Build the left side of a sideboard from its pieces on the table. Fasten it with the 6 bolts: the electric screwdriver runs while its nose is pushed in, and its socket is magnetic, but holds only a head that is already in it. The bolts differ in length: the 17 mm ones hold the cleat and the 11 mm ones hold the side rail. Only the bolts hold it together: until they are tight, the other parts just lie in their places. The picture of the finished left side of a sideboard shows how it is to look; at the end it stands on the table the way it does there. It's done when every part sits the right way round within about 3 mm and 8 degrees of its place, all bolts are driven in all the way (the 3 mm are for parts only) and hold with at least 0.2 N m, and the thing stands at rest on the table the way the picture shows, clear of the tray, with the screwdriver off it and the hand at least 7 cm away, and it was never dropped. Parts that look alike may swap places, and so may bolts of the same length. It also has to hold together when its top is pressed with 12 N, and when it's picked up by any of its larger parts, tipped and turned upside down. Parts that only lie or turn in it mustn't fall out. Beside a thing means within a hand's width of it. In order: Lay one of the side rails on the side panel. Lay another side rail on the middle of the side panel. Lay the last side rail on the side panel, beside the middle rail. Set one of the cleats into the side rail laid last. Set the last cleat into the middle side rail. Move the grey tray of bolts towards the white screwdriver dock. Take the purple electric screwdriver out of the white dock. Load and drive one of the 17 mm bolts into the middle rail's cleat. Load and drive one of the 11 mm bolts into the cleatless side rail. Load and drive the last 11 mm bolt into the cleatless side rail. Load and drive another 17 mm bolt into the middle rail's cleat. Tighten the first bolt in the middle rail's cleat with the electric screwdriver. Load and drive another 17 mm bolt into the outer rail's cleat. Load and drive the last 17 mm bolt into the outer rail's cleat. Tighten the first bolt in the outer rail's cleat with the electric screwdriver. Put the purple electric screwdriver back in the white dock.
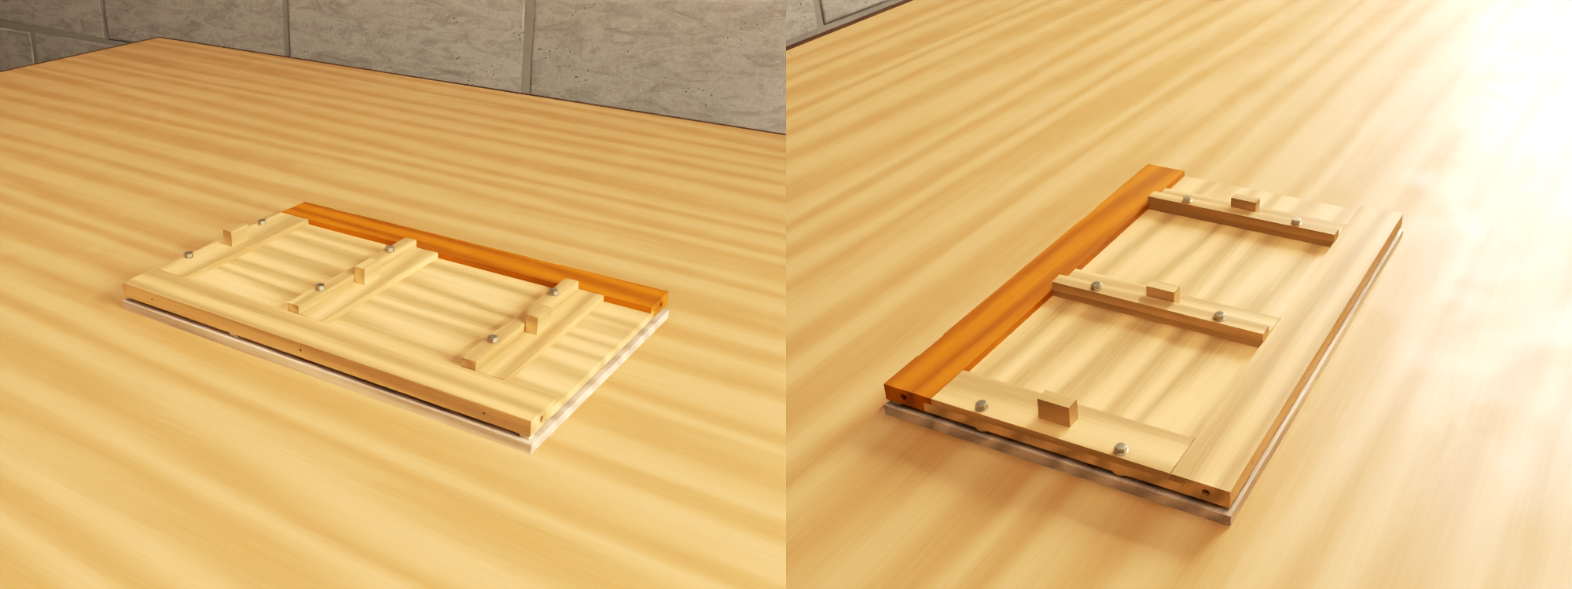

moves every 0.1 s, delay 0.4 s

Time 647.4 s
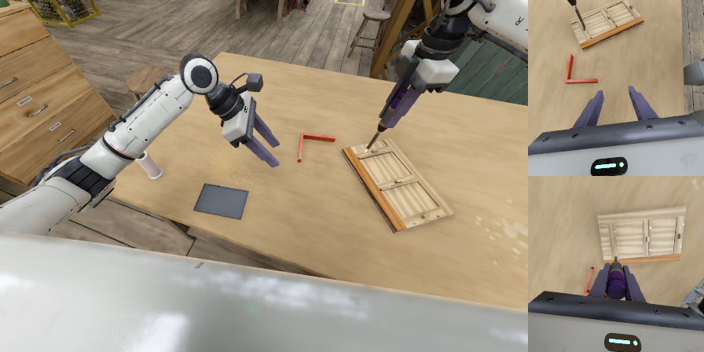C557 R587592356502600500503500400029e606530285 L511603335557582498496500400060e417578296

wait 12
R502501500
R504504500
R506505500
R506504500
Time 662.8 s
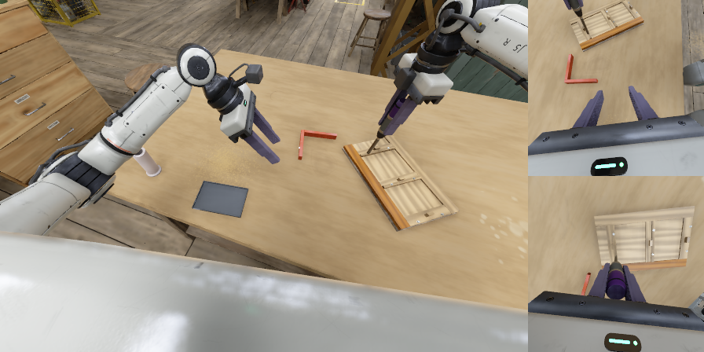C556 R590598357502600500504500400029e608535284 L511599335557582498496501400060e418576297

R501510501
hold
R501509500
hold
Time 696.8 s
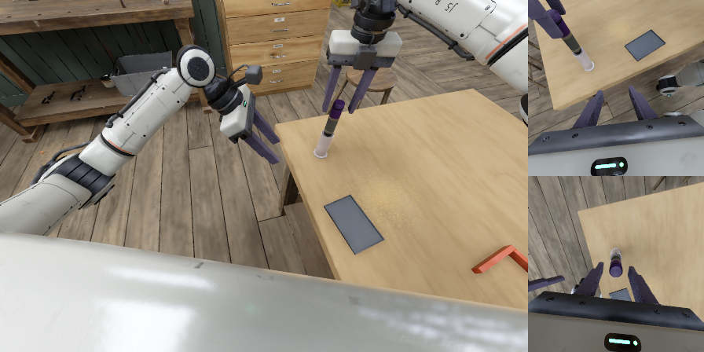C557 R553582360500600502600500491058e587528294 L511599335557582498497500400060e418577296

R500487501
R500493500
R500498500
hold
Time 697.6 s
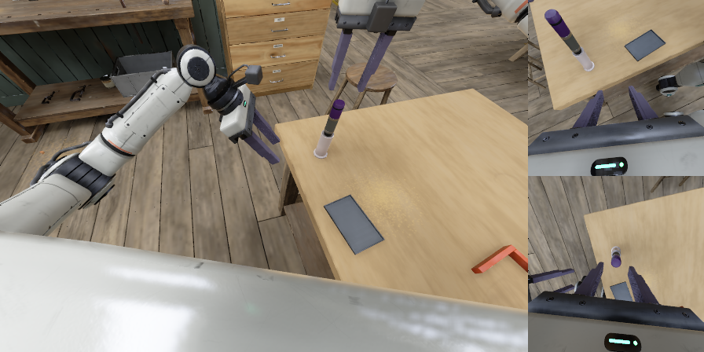C557 R552569360500600502600500491058e584522294 L511599335557582498497500400060e418577297

hold
hold
hold
hold
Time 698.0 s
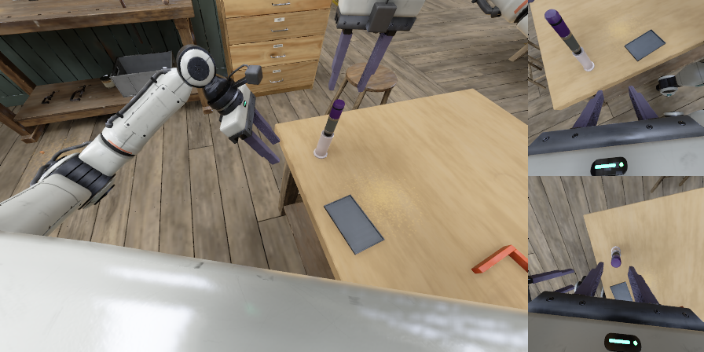C557 R552569360500600502600500491058e584522294 L511599335557582498497500400060e418577297

hold
hold
hold
hold
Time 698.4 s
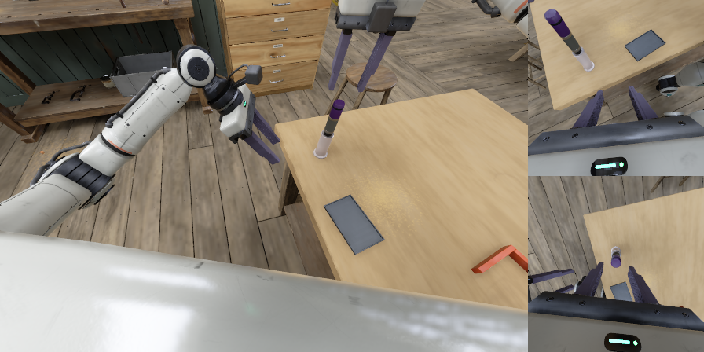C557 R552569360500600502600500491058e584522294 L511599335557582498497500400060e418577297

done
